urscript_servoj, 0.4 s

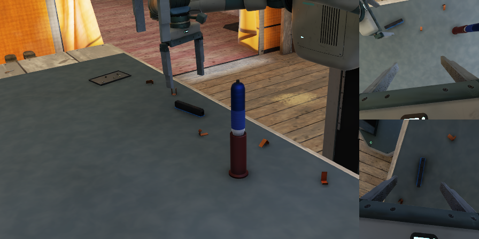R joints 79 48 -69 126 -87 103 -27, 479 -222 115, -3 4 -100, 97 24 -2, 128. L joints 107 -1 -78 59 -81 108 -117, 653 -72 321, 0 0 -100, 0 100 0, 128. Torso joints 584. Base. Camera 1119 908 573, -43 -80 -42, -86 50 -6
servoj([1.3765, 0.8417, -1.2039, 2.2019, -1.5154, 1.7962, -0.4668]) # right
rq_move(0) # right
servoj([1.8715, -0.0198, -1.3651, 1.0304, -1.4081, 1.8907, -2.0341]) # left
rq_move(0) # left
set_torso([0.584])
set_base([0.000, 0.000, 0.0000])

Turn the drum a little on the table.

servoj([1.4479, 0.8026, -1.2629, 2.2055, -1.5107, 1.7978, -0.4114]) # right
servoj([1.8831, -0.0259, -1.3612, 1.0118, -1.4039, 1.9005, -2.0432]) # left
set_torso([0.575])
